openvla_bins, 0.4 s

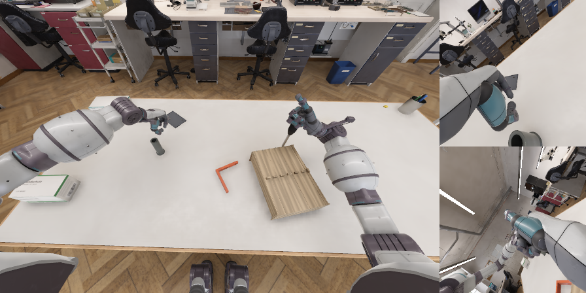R 271 -92 557, -78 30 -55, -54 -76 35, 0, tips 86 116 98, 31 45 90, 7 37 75. L -312 -94 809, 0 59 81, -23 79 -57, 1, tips 24 -43 133, 27 -74 135, 8 -54 93. Base. Camera 714, 0 -59 -81

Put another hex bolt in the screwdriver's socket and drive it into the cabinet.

128 126 126 128 128 128 0 128 128 128 128 128 128 128 128 128 128 128 128 128 128 128 3 128 128 128 128 128 128 128 128 128 128 128 128
